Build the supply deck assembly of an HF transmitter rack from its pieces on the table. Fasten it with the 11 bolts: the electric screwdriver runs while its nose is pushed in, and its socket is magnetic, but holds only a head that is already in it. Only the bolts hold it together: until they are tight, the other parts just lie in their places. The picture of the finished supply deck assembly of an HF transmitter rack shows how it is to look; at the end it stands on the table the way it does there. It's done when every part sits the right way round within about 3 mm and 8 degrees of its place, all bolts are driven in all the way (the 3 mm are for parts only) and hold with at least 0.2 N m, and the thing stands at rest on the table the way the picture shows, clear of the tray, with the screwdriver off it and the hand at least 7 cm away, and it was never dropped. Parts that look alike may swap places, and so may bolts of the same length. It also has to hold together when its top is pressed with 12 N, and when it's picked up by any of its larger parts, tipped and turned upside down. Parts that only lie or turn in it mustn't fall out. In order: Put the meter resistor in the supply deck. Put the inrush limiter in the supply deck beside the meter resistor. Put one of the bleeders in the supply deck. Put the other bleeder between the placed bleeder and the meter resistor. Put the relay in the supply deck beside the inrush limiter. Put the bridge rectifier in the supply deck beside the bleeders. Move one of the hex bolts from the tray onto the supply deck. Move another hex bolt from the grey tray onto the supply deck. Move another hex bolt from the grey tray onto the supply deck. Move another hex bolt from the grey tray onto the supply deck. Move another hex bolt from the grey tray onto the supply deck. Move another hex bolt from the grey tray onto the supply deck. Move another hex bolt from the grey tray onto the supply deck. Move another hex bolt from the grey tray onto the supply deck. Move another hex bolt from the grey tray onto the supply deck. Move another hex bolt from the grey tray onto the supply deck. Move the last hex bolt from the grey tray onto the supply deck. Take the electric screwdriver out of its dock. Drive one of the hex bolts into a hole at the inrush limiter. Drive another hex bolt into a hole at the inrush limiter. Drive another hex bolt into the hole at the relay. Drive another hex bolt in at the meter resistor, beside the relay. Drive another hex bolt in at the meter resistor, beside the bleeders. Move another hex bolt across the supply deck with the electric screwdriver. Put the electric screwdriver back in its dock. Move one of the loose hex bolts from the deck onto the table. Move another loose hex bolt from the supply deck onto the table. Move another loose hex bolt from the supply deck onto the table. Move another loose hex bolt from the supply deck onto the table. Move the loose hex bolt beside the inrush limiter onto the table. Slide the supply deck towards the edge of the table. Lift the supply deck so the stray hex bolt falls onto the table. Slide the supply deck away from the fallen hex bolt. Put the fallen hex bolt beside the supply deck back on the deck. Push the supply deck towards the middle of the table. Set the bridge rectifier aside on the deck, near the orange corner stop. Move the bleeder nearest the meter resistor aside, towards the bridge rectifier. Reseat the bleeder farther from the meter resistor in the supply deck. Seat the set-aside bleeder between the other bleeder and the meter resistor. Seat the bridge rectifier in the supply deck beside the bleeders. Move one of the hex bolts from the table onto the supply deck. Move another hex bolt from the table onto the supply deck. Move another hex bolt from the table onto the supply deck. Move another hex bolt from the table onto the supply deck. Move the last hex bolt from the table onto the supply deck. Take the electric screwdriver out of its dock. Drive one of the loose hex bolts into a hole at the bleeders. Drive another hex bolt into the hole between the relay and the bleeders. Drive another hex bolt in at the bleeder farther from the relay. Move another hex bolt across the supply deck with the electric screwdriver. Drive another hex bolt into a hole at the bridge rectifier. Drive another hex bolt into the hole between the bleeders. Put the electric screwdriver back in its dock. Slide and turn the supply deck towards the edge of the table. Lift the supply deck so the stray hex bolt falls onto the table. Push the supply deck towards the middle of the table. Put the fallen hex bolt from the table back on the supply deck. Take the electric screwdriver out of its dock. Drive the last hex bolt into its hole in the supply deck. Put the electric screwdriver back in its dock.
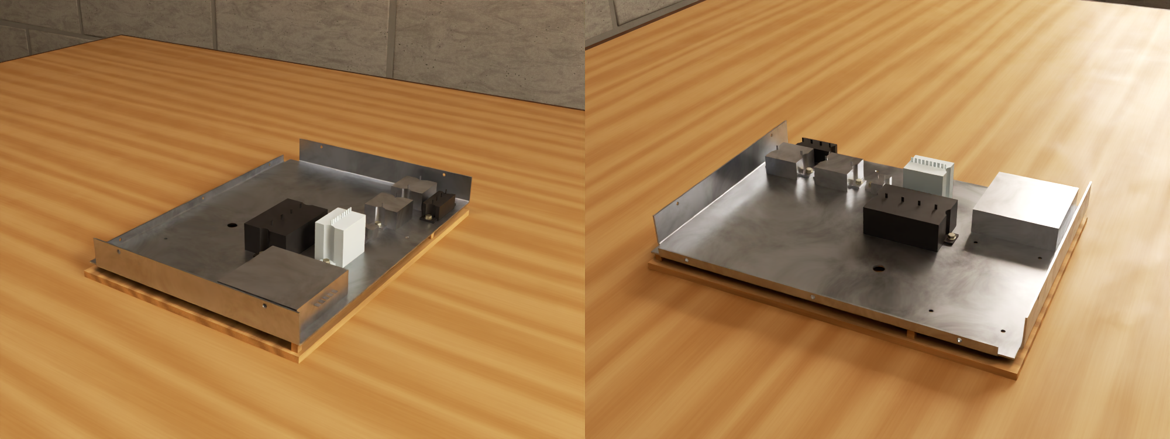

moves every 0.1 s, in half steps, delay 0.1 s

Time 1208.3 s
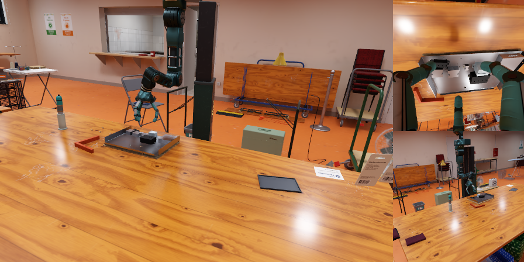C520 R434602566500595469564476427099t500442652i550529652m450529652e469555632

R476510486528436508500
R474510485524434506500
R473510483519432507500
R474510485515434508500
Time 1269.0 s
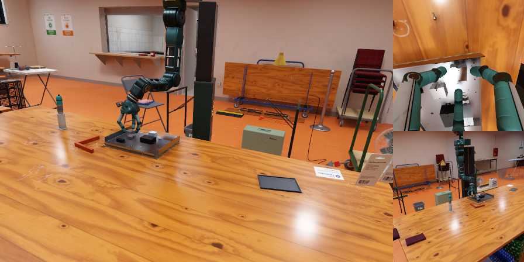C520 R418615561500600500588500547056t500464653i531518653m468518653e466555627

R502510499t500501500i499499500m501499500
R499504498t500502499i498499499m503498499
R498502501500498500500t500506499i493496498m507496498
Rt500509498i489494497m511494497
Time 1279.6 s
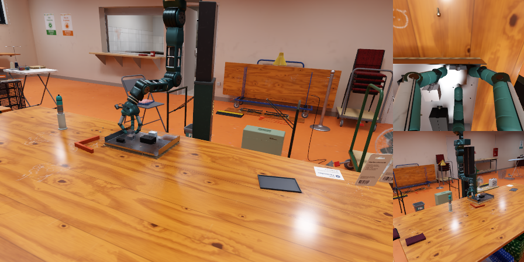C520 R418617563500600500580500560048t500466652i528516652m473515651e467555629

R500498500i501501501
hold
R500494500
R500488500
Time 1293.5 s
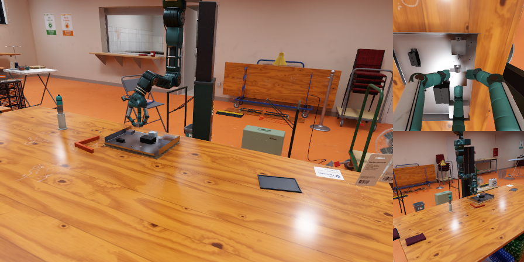C520 R430605558499600501580500560027t500475651i519511651m484509649e467555629

R501534502i489493494m505499498
R501538502501504502500i489493494m505499498
R501534502i489492494m505499498
R498524501i489492494m505499498
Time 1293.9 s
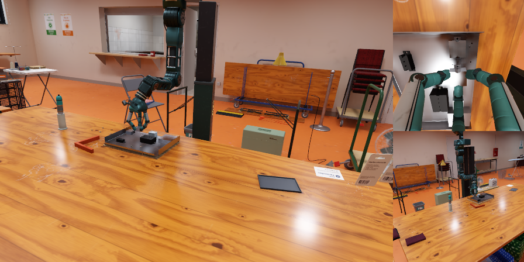C520 R430612558498600502581500559027t500475651i519511651m484509649e468555629

R497516500i489492494m505499499
R498508501i489492494m505499499
R500504500i489492494m505499498
Ri489492494m505499498
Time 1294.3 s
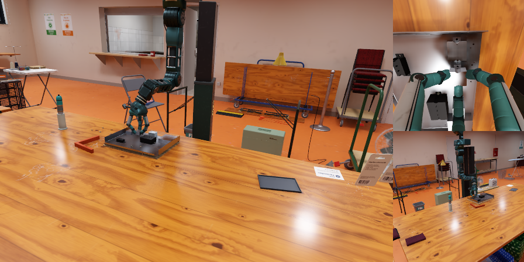C520 R430616558498600503581500558027t500475651i519511651m484509650e467555629

R500500500i489492494m505499498
Ri489492494m505499498
Ri489492494m505499498
Ri489492494m505499498
Ri489492494m505499498
Ri489492494m505499498
Ri489492494m505499498
Ri489492494m505499498
R500502500i489492494m505499498
R500506500i489492493m505499498
R499506498i489492493m505499498
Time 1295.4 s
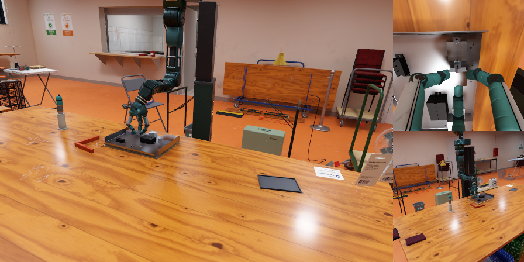C520 R430616558498600502581500558027t500475651i519511651m484509650e468555629

R500506497i489492493m505499498
Ri489492494m505499498
R504502499i489492494m505500498
R503500500i489492494m505500498
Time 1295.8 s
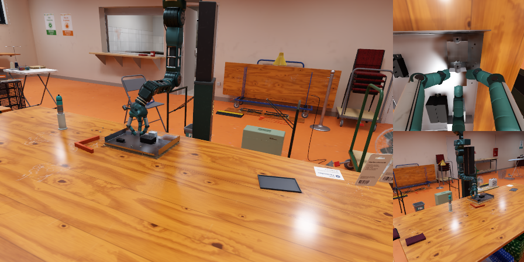C520 R430617558498600503581500558027t500475651i520511651m484509650e467555629

R501500502i489492494m505500499
R500500503i489492494m504500499
R497500503i489492494m504500499
R496500501i489492494m505500498
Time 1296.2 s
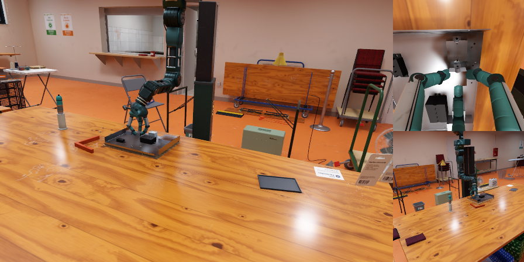C520 R430617558498600502581500558027t500475651i519511651m484509650e468555629

R494500499i489492494m505500498
R495500497i489492494m504500498
R498500494i489491494m504500499
R499500493i489492494m504500499
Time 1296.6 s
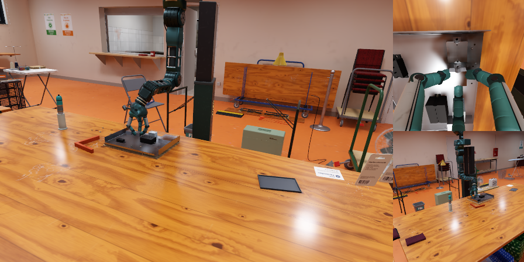C520 R430617558499600503581500558027t500475651i519511651m484509650e467555629

R502500493i489492494m504500499
R503500495i489492494m504500498
R502500499i488491493m504500498
R501500502i488491493m504500499
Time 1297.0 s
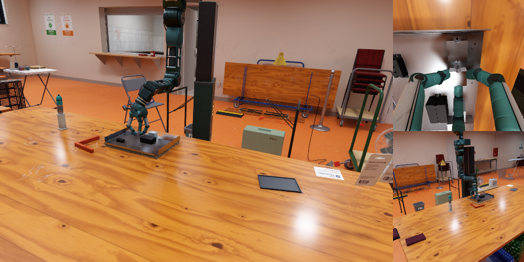C520 R430617558498600503581500558027t500476651i520511651m484509649e467555628

R497500503i488491493m504500499
Ri488491493m504500499
R500500500i488491493m504500499
Ri488491493m504500499
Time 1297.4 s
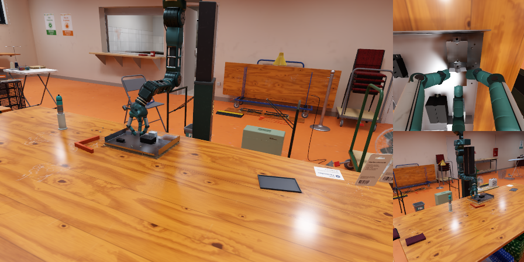C520 R430618558498600502581500558027t500476651i520511651m484509649e467555629

Ri488491493m504500499
Ri488491493m504501499
Ri488491493m504501499
Ri488491493m504501499
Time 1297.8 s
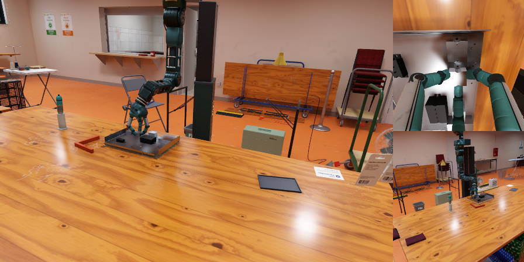C520 R430618558498600502581500558027t500476651i520511651m484509650e467555629

Ri488491493m504501499
Ri488491493m504501499
R500502500i488491493m504501499
Ri488491493m504501499
R500502500i488491493m503501499
Rt501508497i488490493m503501499
Rt501508497i488491493m503501499
Rt501508497i489491493m503501499
Rt501508497i489491493m503501499
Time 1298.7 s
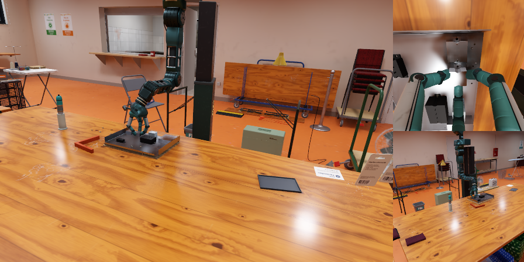C520 R430618558498600502581500558027t500475651i520511651m484509649e467555629

Rt501508497i488491493m503501499
Ri488491494m503501500
Ri488491494m503501500
Ri488491494m503501500
Rt501508497i488490493m504501499
Rt501508497i488490493m504501499
Rt500506498i491493495m503501499
Rt500502500i497497499m501500500
Rt500499500i501500500m499500500
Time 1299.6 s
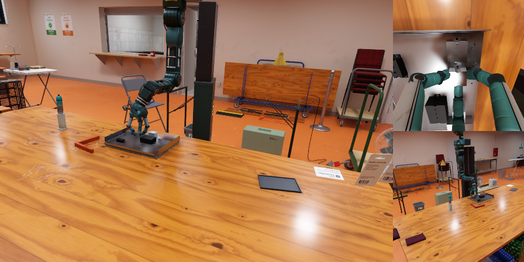C520 R430618558498600503581500558027t500475651i520511650m484509650e467555629

R498500501t500499500i501501500m499501500
R497498503t500499499i501501500m498501500
R496498501t500499500i501501500m497502500
R496498501
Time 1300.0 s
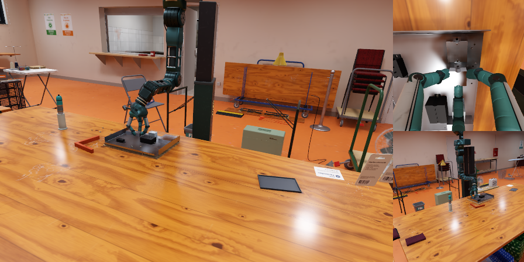C520 R430617558498600503581500558032t500473651i522512651m482510650e467555629

R496494501
R498490501
R500482500m499500500
R500474500m498501501
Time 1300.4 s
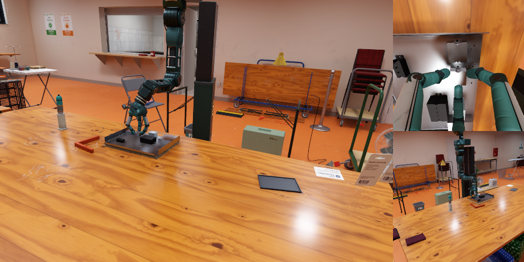C520 R429616558498600502581500558035t500472652i523513651m480511650e467555629

R503464497i501501501m496502501
R503462497t500499500i502501501m496502501
R503466497i502501501m496502501
R504476499t500498501i502501501
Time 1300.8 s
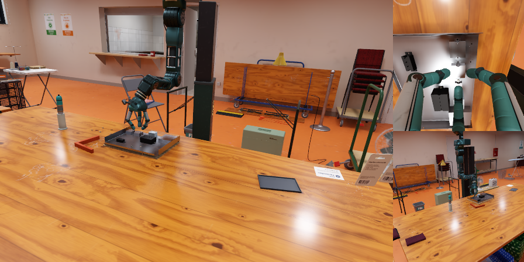C520 R429609558498600502581500558039t500472652i524514652m477513651e467555629

R503488500m498501501
hold
hold
hold
hold
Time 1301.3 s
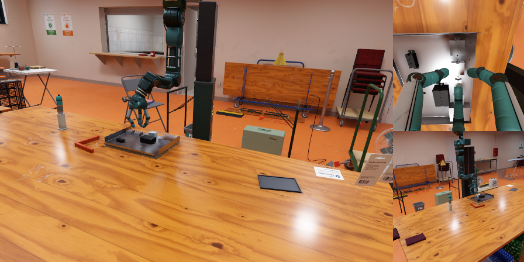C520 R430606558498600502581500558043t500470653i525515652m474515652e467555629

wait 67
R496500495500504500500
R491500489500508500500
R482502476500516500500t500494500i506503500m495503500
R472506461500526500500t500493500i507504500m493504500
R461504444497536500500t500494500
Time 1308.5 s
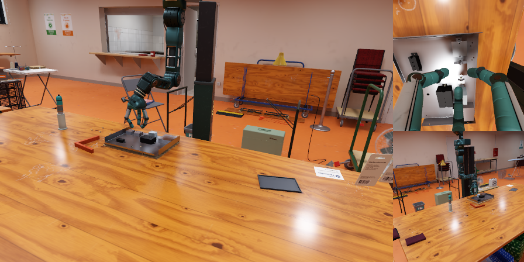C520 R428607555498600502585500553045t500469653i527515652m473515652e466555625

R452500433497544500500
R452500436497544500500
R458502444497538500500
R470504460498528501500
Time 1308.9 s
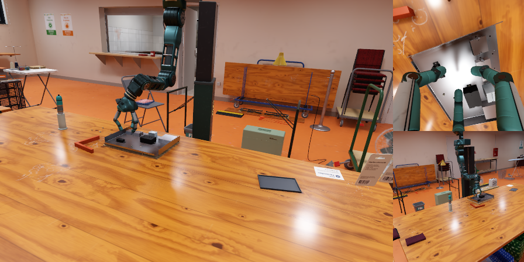C520 R419607543500600501596500526058t500463653i532518652m468519652e460552608

R480502473498520501500
R491500486500512500500
R496500495
hold
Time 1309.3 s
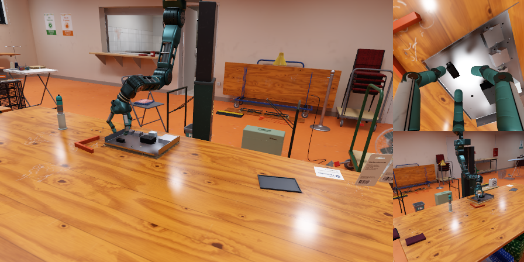C520 R414608536500600501599500511058t500463653i532519652m468519652e456548599

hold
hold
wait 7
R500506500
R501524502500502500500
